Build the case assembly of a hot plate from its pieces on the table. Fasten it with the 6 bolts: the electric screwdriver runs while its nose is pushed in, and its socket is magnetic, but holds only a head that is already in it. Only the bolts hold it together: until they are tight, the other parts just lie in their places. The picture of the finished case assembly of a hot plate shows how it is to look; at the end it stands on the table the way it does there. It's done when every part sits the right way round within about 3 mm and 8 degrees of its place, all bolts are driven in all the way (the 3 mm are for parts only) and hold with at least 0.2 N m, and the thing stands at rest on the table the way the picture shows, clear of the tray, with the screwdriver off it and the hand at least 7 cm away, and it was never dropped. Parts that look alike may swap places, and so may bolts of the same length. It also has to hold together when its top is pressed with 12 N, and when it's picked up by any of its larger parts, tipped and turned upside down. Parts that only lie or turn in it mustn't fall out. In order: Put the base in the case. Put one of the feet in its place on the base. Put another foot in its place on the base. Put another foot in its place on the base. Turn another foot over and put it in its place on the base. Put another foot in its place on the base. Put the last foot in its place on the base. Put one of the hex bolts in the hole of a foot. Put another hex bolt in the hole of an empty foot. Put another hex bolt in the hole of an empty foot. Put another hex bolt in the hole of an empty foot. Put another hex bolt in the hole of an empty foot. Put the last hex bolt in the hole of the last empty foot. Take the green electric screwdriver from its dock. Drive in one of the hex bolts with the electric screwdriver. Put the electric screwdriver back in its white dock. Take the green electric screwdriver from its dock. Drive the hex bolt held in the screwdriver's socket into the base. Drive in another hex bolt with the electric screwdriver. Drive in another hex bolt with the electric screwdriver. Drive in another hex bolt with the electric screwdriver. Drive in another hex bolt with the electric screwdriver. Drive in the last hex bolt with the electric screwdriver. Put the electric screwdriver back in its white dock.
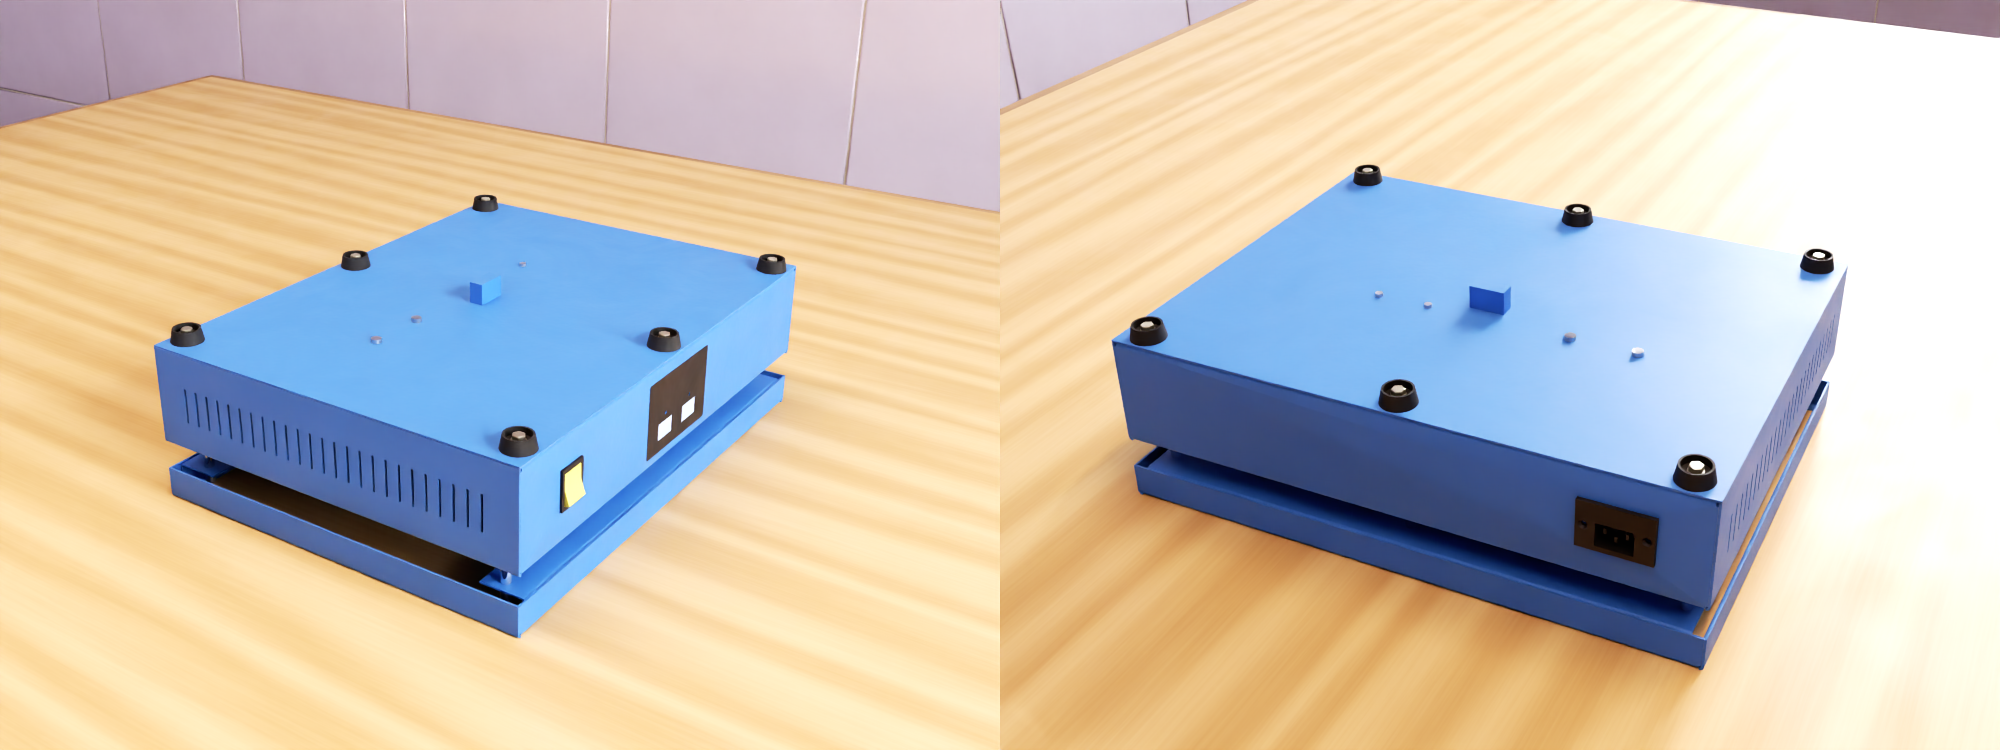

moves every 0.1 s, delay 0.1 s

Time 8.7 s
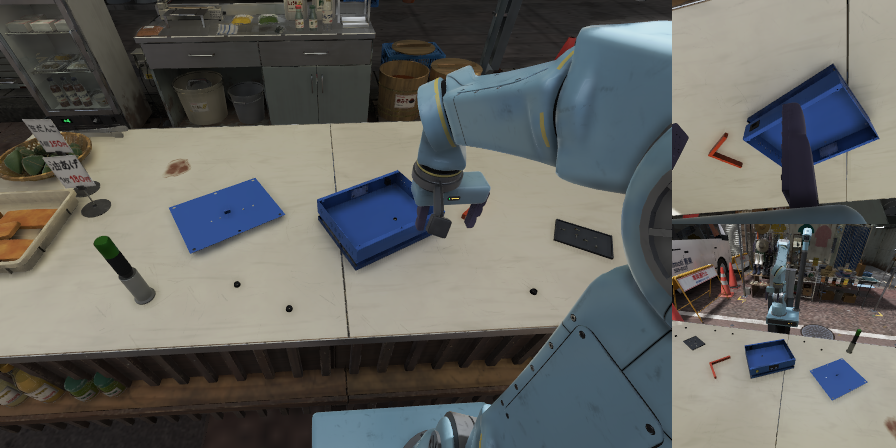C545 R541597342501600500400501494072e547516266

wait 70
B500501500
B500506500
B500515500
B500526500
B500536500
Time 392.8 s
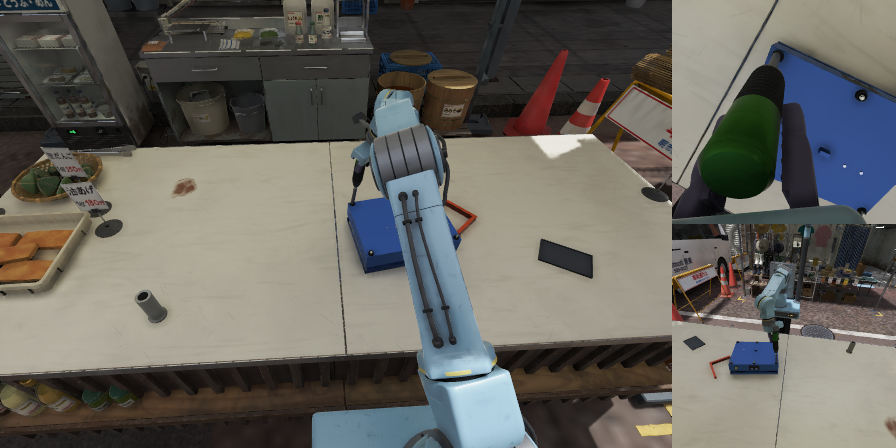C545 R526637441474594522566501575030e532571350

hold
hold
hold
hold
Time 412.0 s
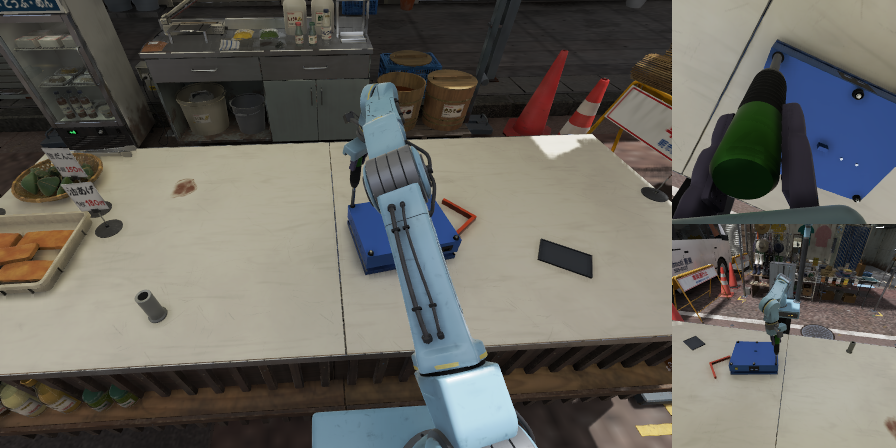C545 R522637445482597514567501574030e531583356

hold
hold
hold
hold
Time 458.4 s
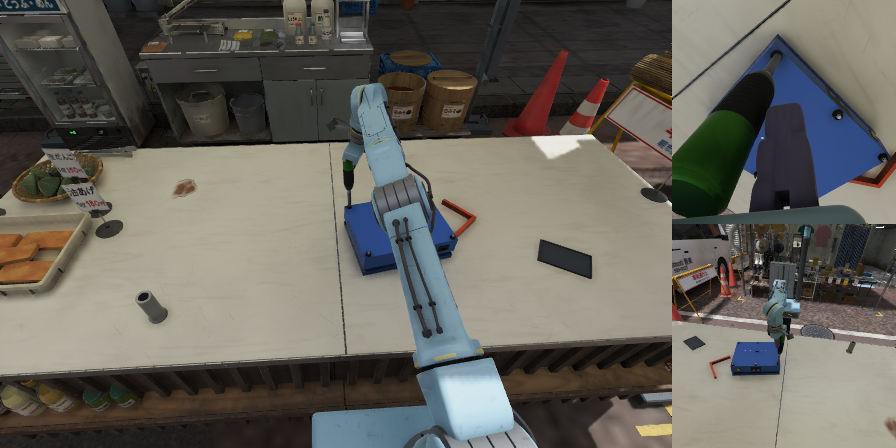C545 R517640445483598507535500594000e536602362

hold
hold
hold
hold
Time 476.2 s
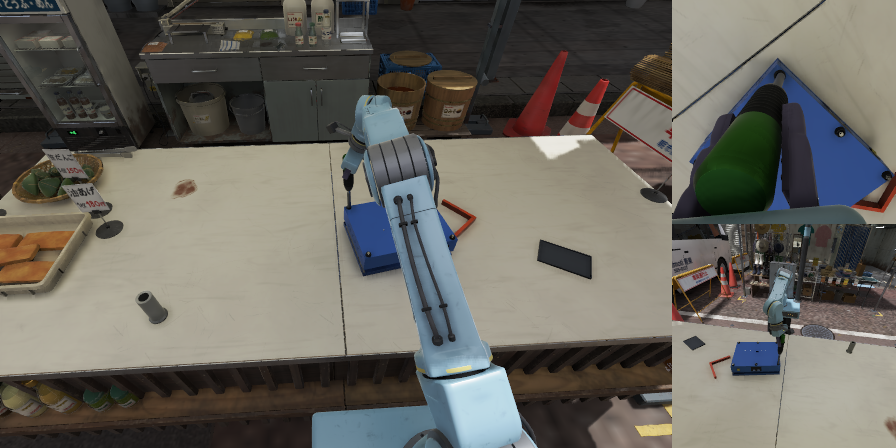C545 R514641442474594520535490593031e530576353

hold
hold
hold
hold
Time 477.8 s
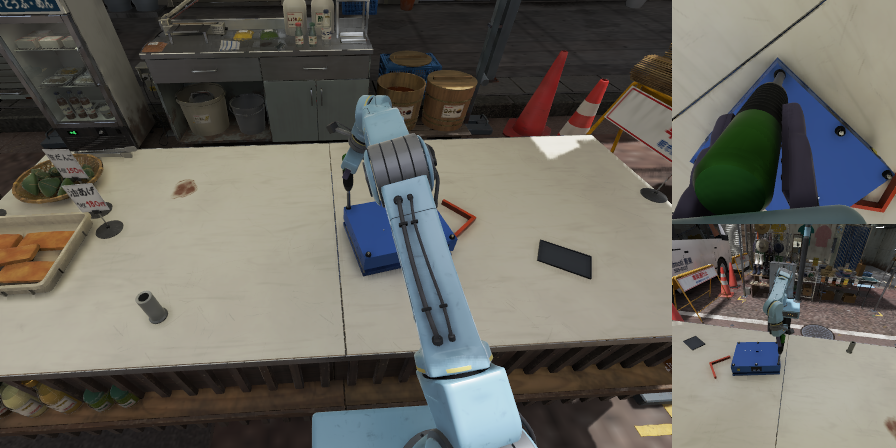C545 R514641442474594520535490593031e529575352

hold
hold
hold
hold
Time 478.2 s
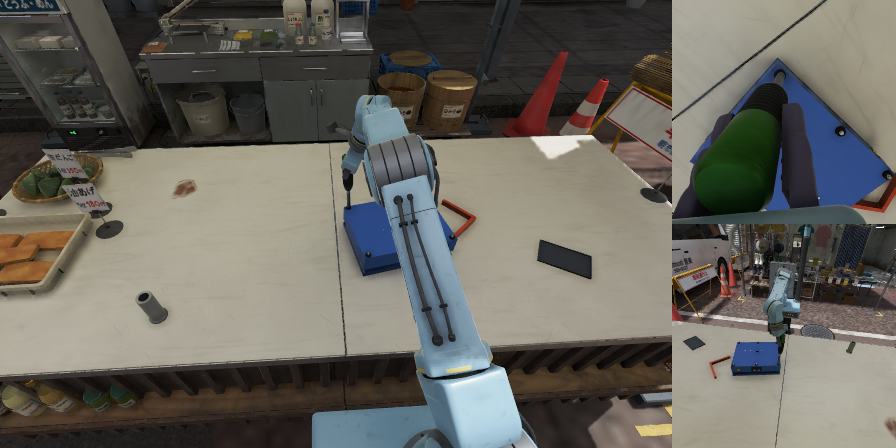C545 R514641442474594520535490593031e530576352

R500499501
hold
hold
hold
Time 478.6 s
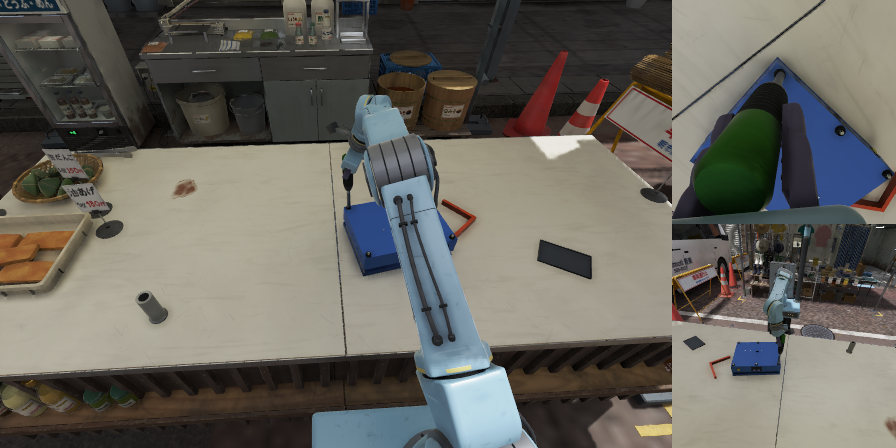C545 R514641442474595519535490593031e530576353

hold
hold
hold
hold
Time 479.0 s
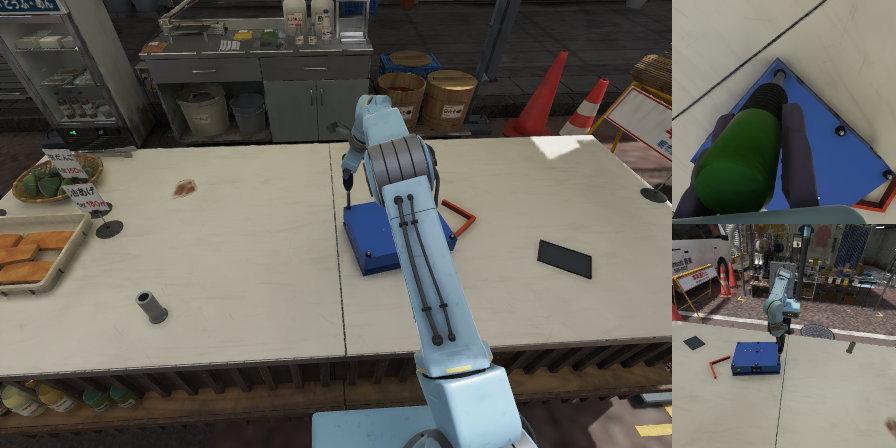C545 R514641442474595519535491593030e530576353

hold
hold
hold
hold
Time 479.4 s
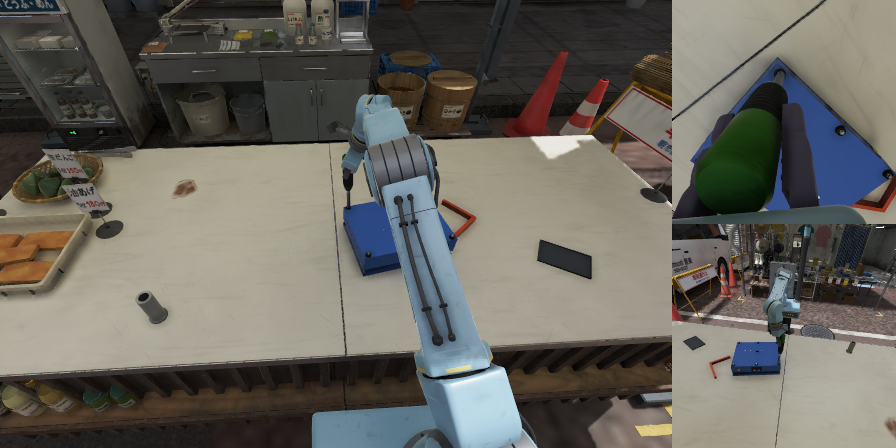C545 R514641442474595519535491593030e530576353

R501499501
R501497501
R501496501
R500495500
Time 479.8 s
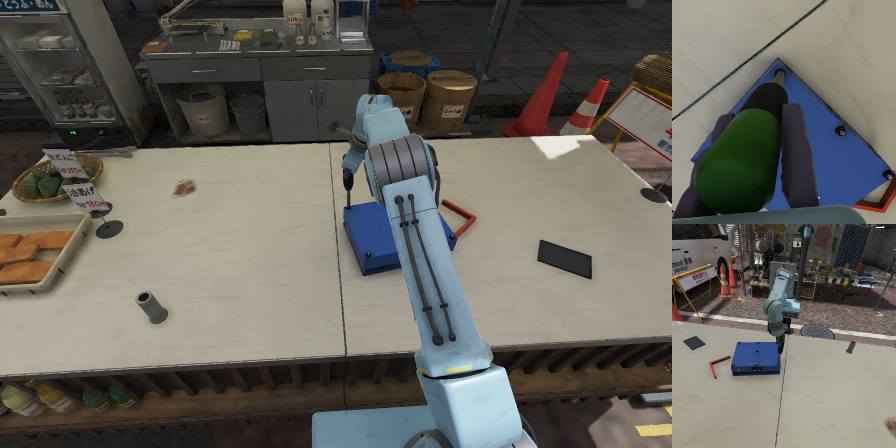C545 R515641442473595519535491593030e530576352

R500493500
R500492500
R500491500
R499490499
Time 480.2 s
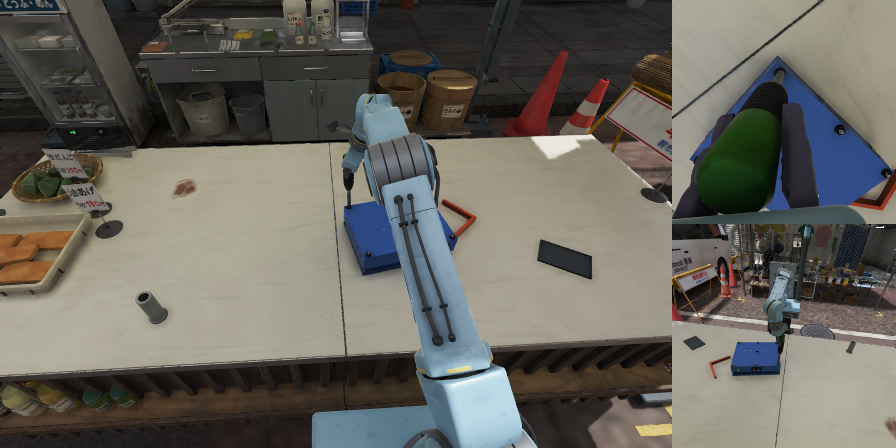C545 R515640442474595520535490593030e530575352

R499491499
R499492499
R499493500
R500499499500500500500
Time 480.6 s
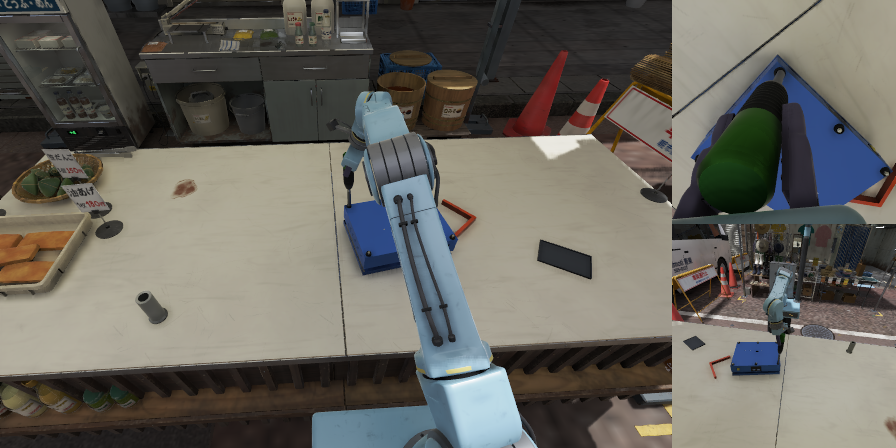C545 R515639442475595519535490593030e530575352

R500499500
R500498500
hold
hold
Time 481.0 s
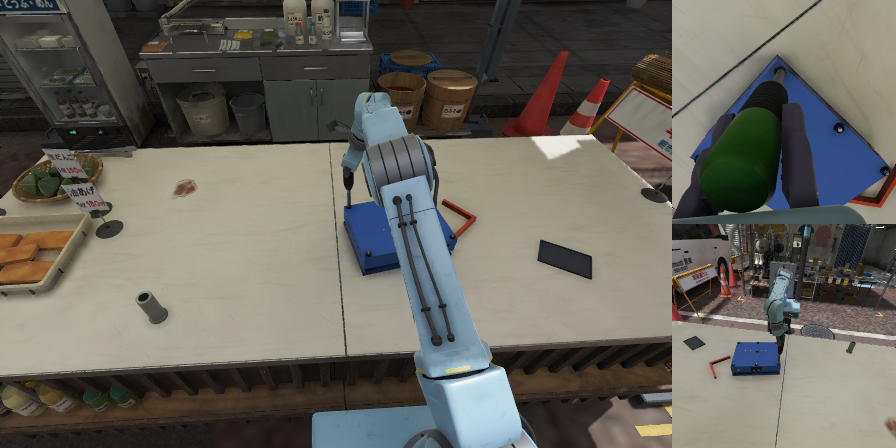C545 R515640442475595519535490593030e529575352

hold
hold
hold
hold
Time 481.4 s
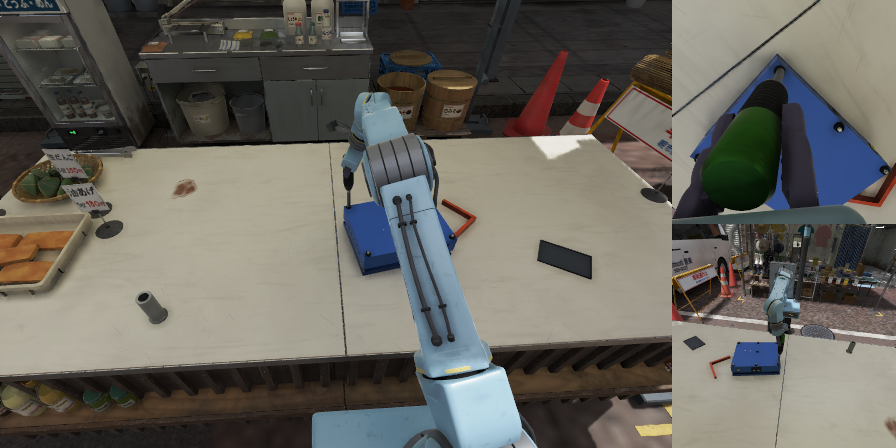C545 R515640442475595519535490593030e529576352

hold
R500496499501500501500
hold
hold
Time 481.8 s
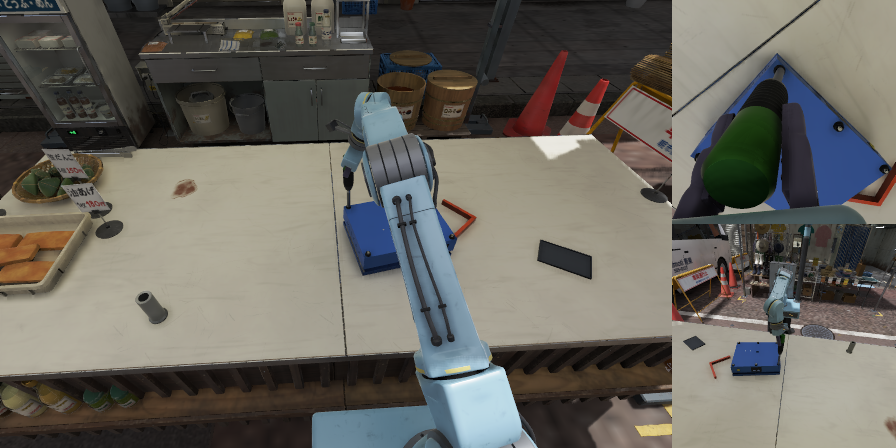C545 R515640442475595519535490593030e529575352

hold
hold
hold
hold
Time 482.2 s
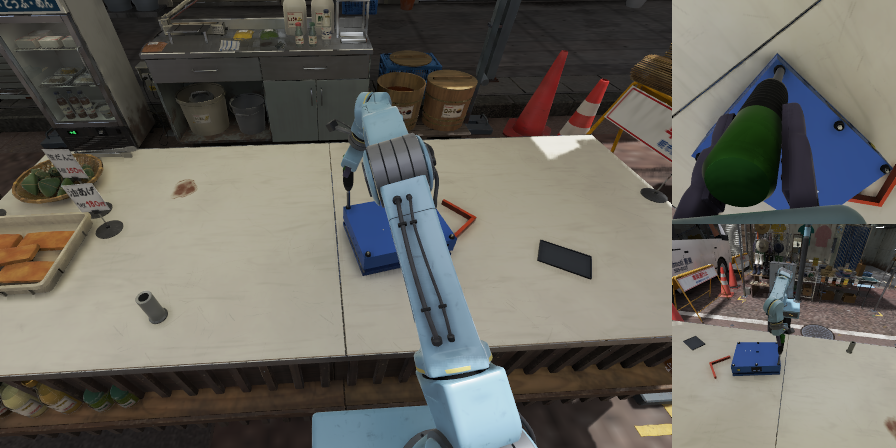C545 R515639442475595519535491593030e530575352

hold
hold
hold
R500498500501500501500
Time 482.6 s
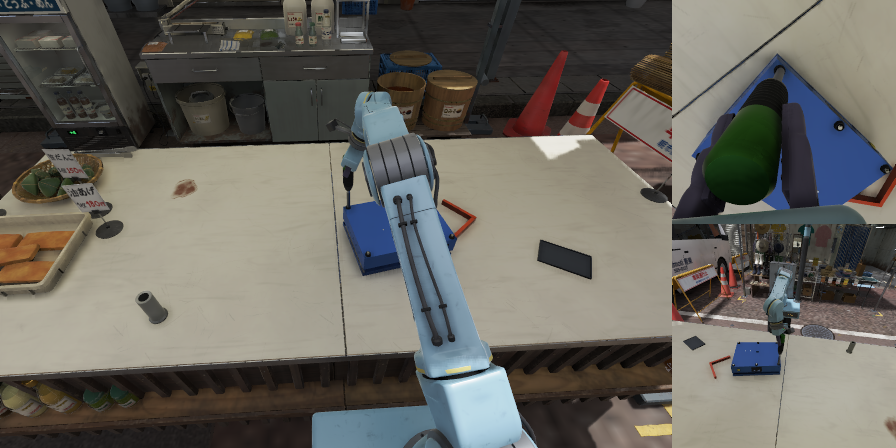C545 R515639442475595519535491593030e529575352

hold
hold
hold
hold
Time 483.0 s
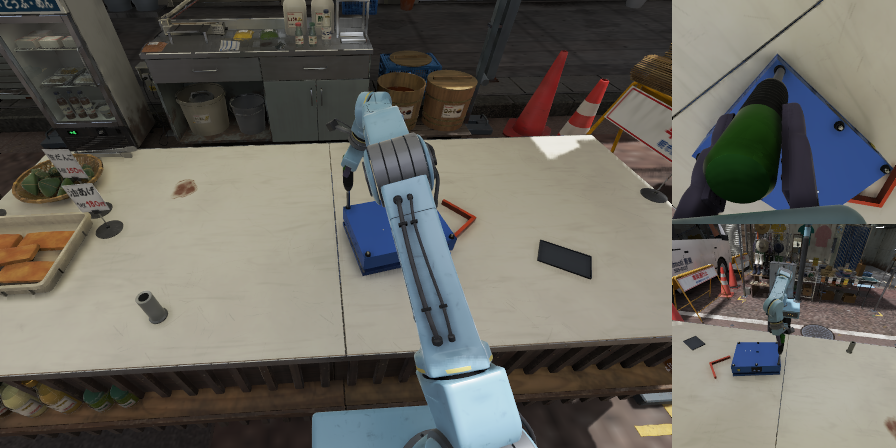C545 R515639442475595519535490593030e530575352

hold
hold
hold
R501499501
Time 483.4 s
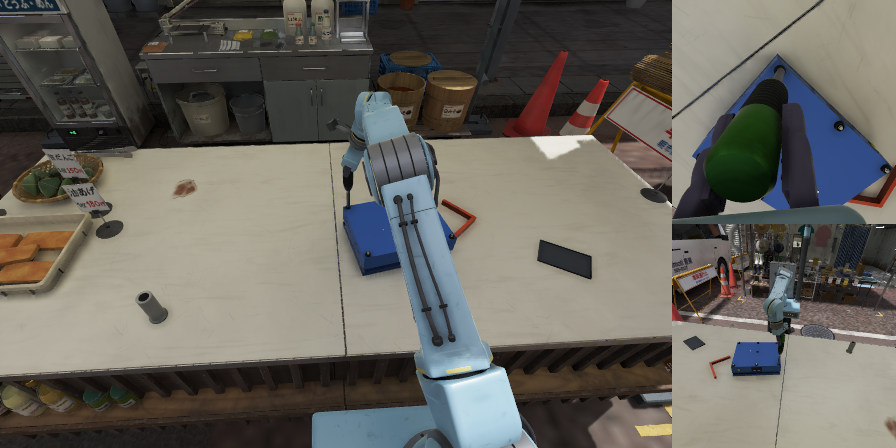C545 R515639442474595519535491593030e530575352

hold
hold
hold
hold
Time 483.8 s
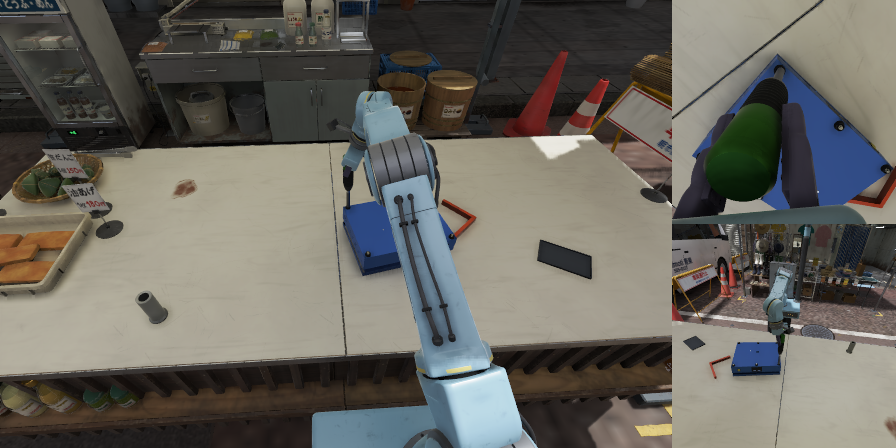C545 R515639442474595519535491593030e530575352

hold
hold
hold
hold
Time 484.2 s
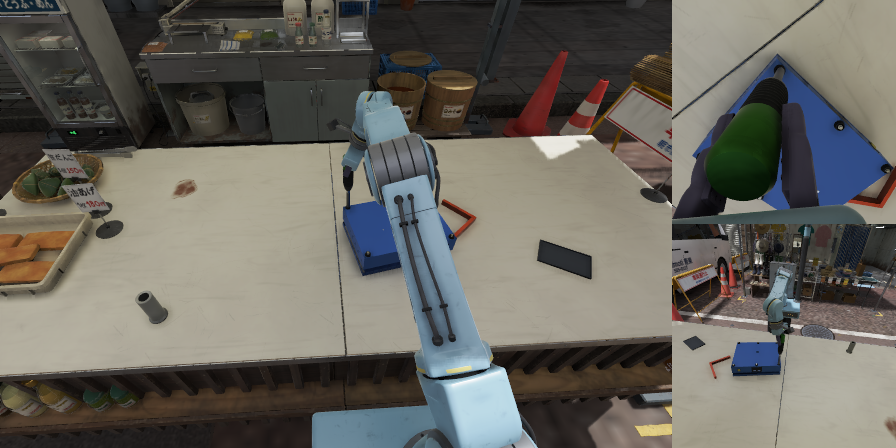C545 R515639442474595519535491593030e530575352

hold
hold
hold
hold
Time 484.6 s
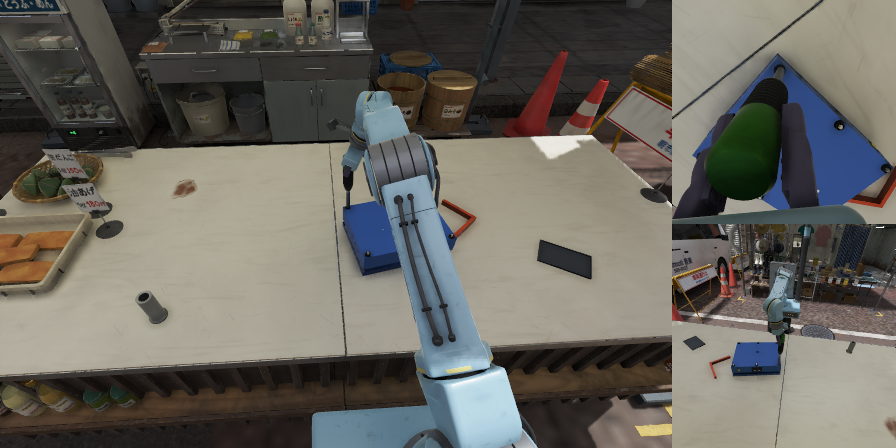C545 R515639442474595519535491593030e530575352

hold
hold
hold
hold
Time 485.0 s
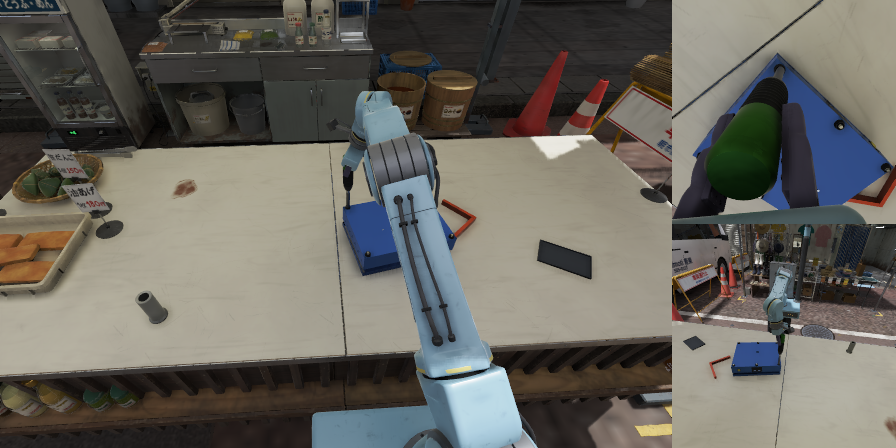C545 R515639442474595519535491593030e530575352

hold
hold
hold
hold
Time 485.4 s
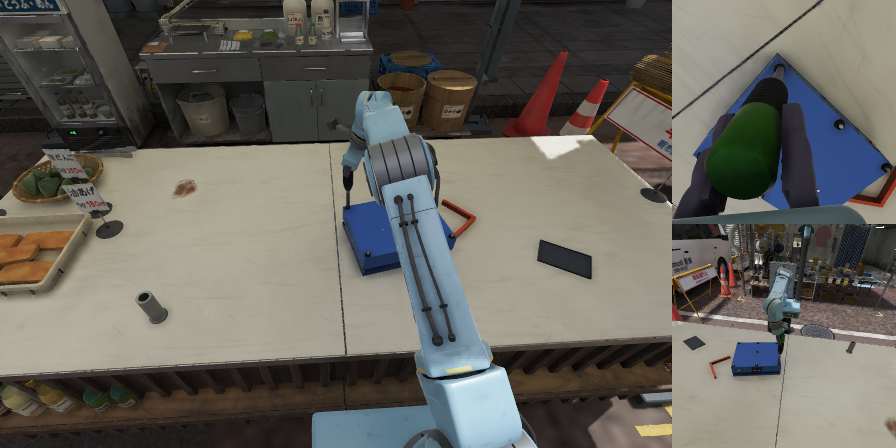C545 R515639442475595519535491593030e530575352

hold
hold
R500500501
hold
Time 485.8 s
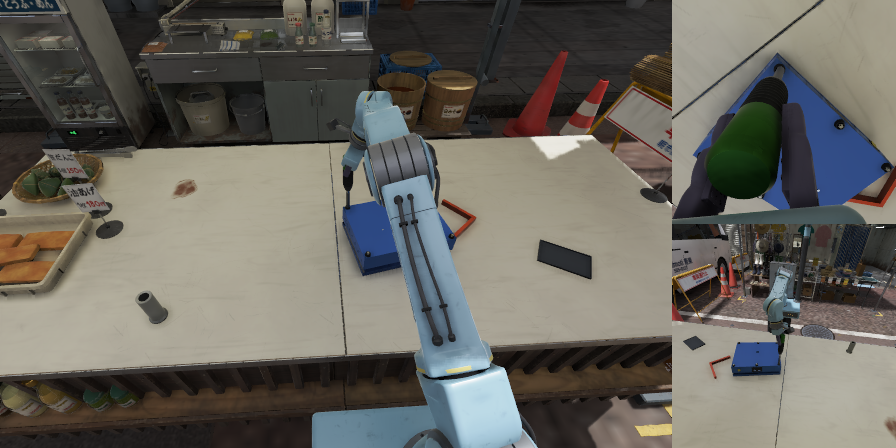C545 R515639442474595519535491593030e530575352

hold
hold
hold
hold
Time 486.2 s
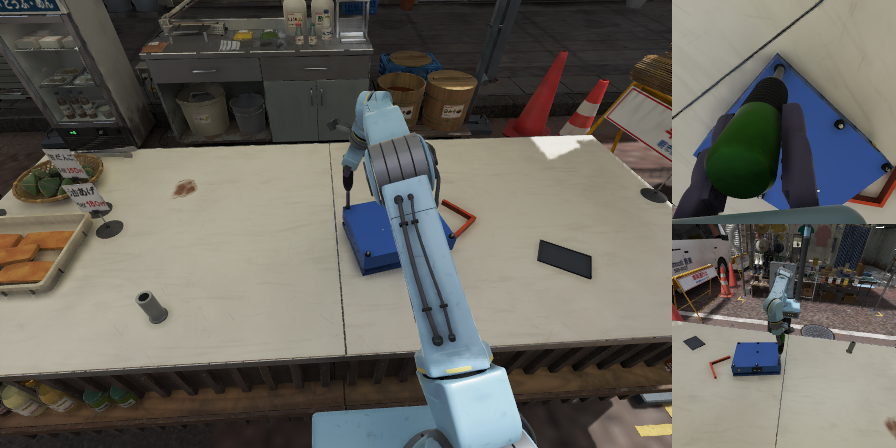C545 R515639442474595519535491593030e530575352

hold
hold
hold
hold
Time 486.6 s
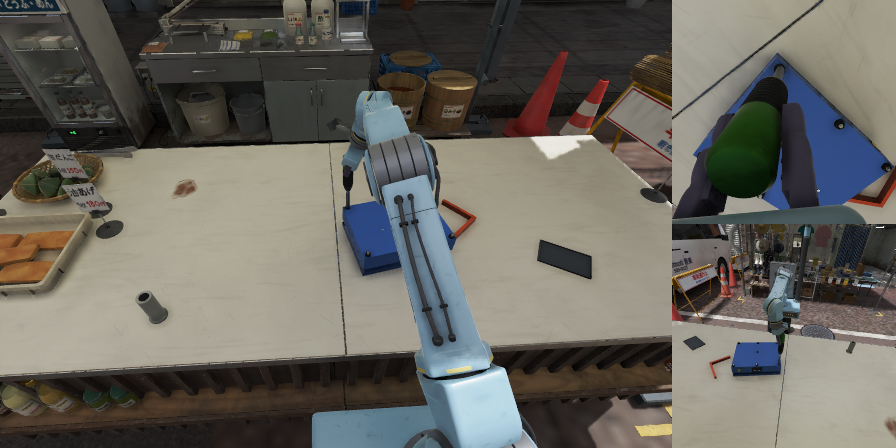C545 R515639442474595519535491593030e530575352

hold
hold
hold
hold
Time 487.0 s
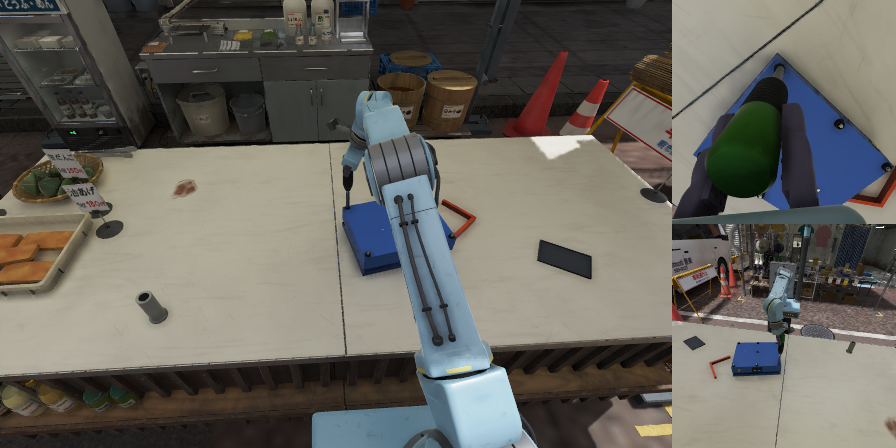C545 R515639442474595519535491593030e530575353

hold
hold
hold
hold
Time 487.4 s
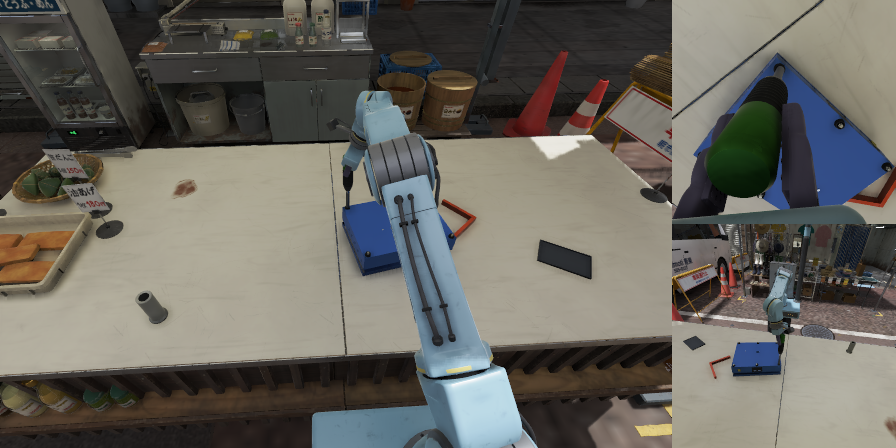C545 R515639442474595519535491593030e530575352

hold
hold
hold
hold
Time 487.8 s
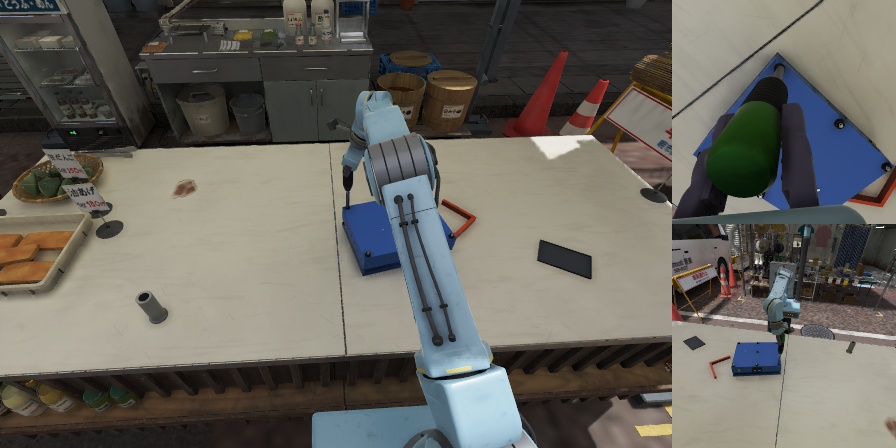C545 R515639442474595519535491593030e530575352

R500501502
R499500502
R500500502502500501500
hold
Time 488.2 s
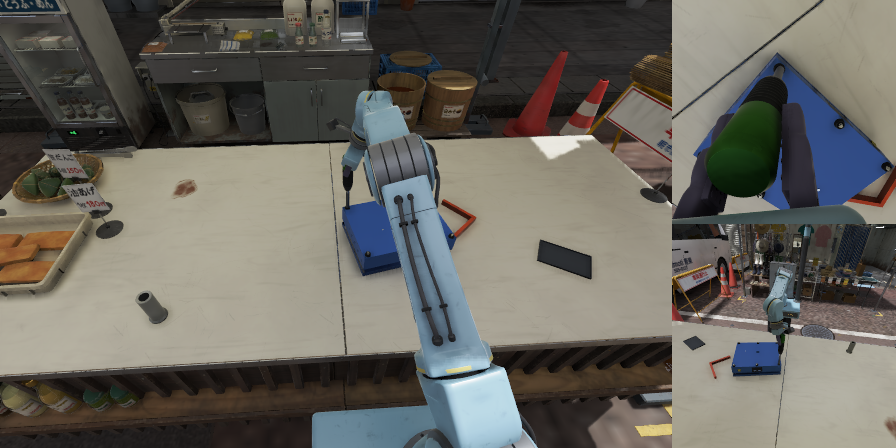C545 R515639442474595518535491593030e530575353

hold
hold
hold
hold
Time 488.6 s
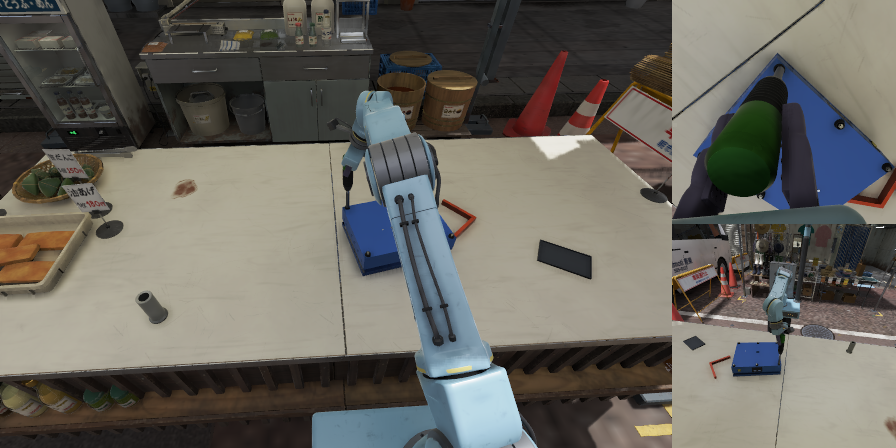C545 R515639442474595519535491593030e530575352

hold
hold
hold
hold
